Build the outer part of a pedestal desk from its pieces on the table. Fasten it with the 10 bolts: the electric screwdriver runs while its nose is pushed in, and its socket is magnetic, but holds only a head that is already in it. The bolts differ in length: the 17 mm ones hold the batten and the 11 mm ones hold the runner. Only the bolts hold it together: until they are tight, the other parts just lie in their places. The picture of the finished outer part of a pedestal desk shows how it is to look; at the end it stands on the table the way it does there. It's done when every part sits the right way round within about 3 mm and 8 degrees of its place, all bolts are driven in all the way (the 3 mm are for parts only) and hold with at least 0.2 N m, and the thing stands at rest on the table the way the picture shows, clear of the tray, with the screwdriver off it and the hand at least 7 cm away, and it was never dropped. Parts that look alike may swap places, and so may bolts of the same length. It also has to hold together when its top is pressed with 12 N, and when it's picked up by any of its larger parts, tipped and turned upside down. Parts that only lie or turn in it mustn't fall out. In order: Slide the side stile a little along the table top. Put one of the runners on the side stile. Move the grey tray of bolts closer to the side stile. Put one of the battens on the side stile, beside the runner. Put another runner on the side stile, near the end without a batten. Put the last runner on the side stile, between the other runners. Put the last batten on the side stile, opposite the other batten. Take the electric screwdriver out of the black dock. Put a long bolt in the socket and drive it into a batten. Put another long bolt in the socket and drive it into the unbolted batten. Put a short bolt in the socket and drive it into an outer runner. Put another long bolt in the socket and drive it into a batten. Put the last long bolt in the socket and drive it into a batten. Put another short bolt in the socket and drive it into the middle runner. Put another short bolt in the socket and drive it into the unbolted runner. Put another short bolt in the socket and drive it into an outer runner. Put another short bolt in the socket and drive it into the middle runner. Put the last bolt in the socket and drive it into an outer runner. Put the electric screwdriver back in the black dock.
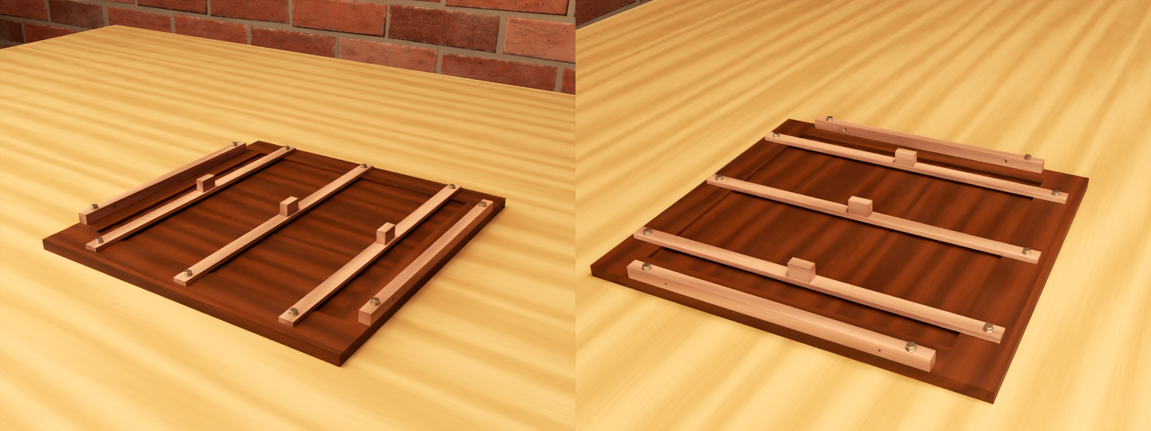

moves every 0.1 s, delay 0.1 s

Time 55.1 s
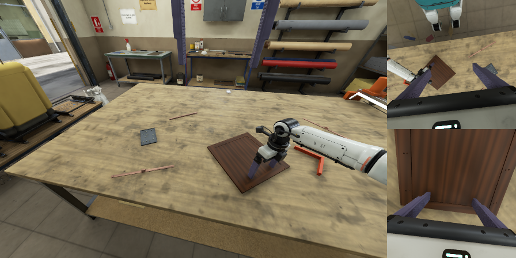C539 R584633339501600505590497543128e609552269 L513517321499600502402499518128e456481285

R507503470
R508503468
R508503467
R506504467
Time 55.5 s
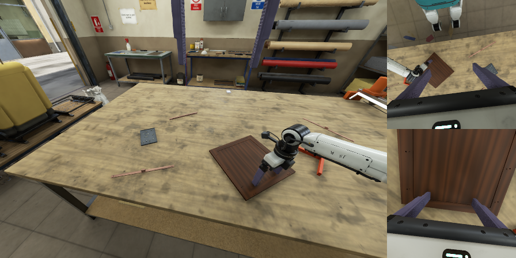C539 R586633329500600506590497543128e618551261 L513517321499600502402499518128e456481285

R506504472
R505503479
R504504486
hold
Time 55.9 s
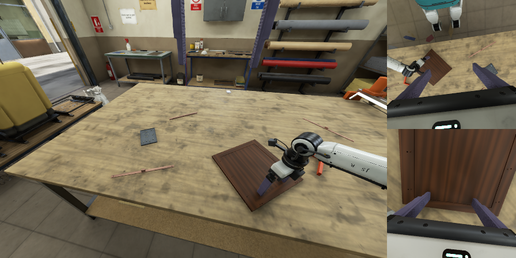C539 R588633320500600506590497543128e624551254 L513517321499600502402499518128e456481285

hold
hold
hold
R502500496
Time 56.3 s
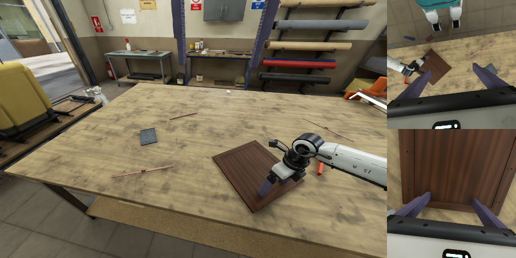C539 R588633319501600506590497543128e624550254 L513517321499600502402499518128e456481285

R501491497
R500477500
R499464502
R498465502
